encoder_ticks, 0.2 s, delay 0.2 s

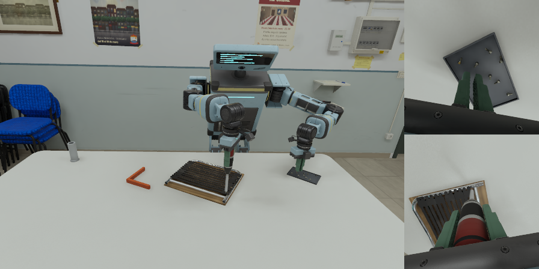R joints 124 8 -91 43 -86 94 -27, 669 -120 191, -1 1 -100, 88 -47 -1, 37. L joints 96 56 -79 110 -105 87 -115, 471 282 40, 0 0 -100, -19 98 0, 7. Torso joints 379. Base. Camera 1504 -263 654, -92 3 -38, 3 100 2
3459,2143,1013,2539,1068,3115,1739,37,3138,2685,1154,3304,855,3037,735,7,379,0,0,2048

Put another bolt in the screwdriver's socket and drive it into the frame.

3461,2143,1014,2539,1068,3116,1740,0,3148,2683,1147,3300,861,3036,515,9,379,0,0,2048
